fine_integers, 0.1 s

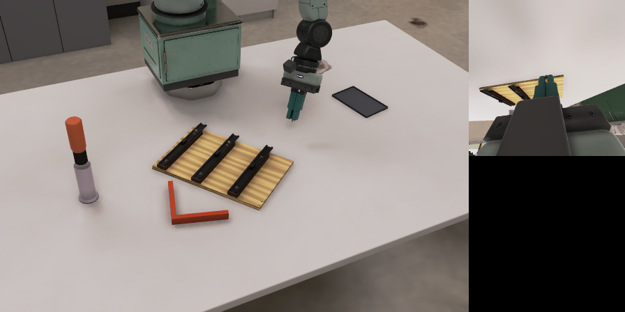R 385 147 83, 26 -33 -91, 79 61 0, 5. Camera 1382 -508 884, -70 34 -63, 42 91 2
38458,14659,8290,12014,24597,-2664,484

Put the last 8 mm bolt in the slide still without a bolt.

40794,9772,7968,12631,25594,-2037,507
